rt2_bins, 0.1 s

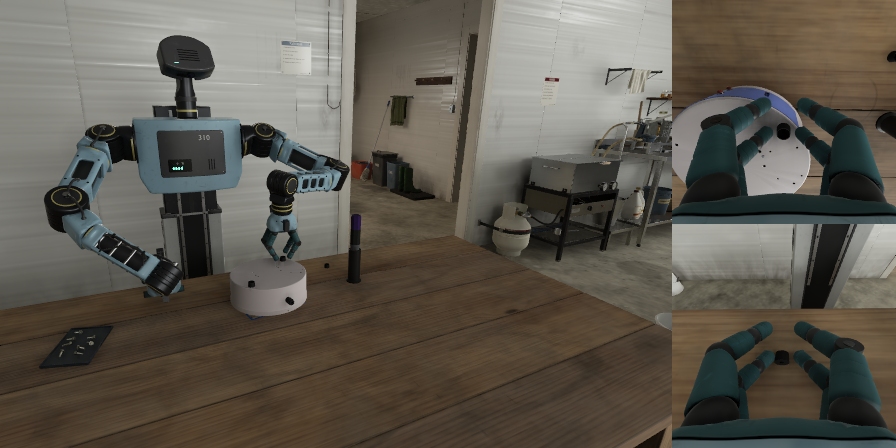R 291 -132 791, -87 -1 -49, -1 100 0, 22, tips 19 -19 131, 19 19 131, -19 19 131, -19 -19 131. L 371 199 872, -12 0 -99, -1 100 0, 26, tips 19 21 131, 19 -21 131, -19 -21 131, -19 21 131. Base. Camera 1442 -149 1320, -85 42 -30, 44 90 2

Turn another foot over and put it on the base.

0 126 128 131 130 115 128 186 128 128 128 128 128 128 128 128 128 128 128 128 128 128 128 128 128 128 196 128 128 128 128 128 128 128 128 128 128 128 128 128 128 128
